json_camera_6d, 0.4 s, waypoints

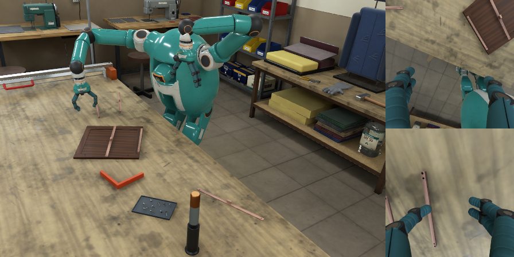R -602 -124 1980, 6 86 50, -94 22 -25, 69, tips 0 -43 142, 12 43 144, -12 43 144. L -36 -223 1599, -4 88 47, -80 -32 52, 126, tips 0 75 145, 12 -74 147, -12 -74 147. Base. Camera 890, 5 -88 -47
{"right": {"position": [-0.602, -0.124, 1.980], "rotation": [0.323, 0.460, -0.827, -0.944, 0.215, -0.249], "gripper": 0.069, "thumb": [0.000, -0.043, 0.142], "index": [0.012, 0.043, 0.144], "middle": [-0.012, 0.043, 0.144]}, "left": {"position": [-0.036, -0.223, 1.599], "rotation": [-0.605, 0.352, -0.714, -0.795, -0.316, 0.518], "gripper": 0.126, "thumb": [0.000, 0.075, 0.145], "index": [0.012, -0.074, 0.147], "middle": [-0.012, -0.074, 0.147]}, "base": [0.000, 0.000, 0.000]}

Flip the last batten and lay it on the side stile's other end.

{"right": {"position": [-0.611, -0.119, 1.983], "rotation": [0.322, 0.459, -0.828, -0.932, 0.002, -0.361], "gripper": 0.114, "thumb": [0.000, -0.069, 0.146], "index": [0.012, 0.066, 0.147], "middle": [-0.012, 0.069, 0.147]}, "left": {"position": [-0.036, -0.224, 1.600], "rotation": [-0.605, 0.348, -0.716, -0.795, -0.317, 0.518], "gripper": 0.126, "thumb": [0.000, 0.075, 0.145], "index": [0.012, -0.074, 0.147], "middle": [-0.012, -0.074, 0.147]}, "base": [0.000, 0.000, 0.000]}
